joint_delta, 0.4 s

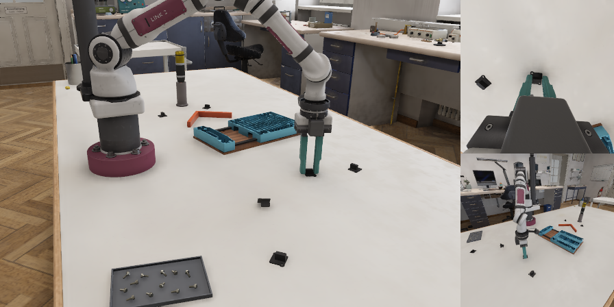R joints 30 55 80 -14 52 66, 416 -244 776, 0 0 -100, -94 35 0, 21. Camera -106 -1009 1186, 35 86 -38, 93 -38 0

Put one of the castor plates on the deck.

R500500500500500500493
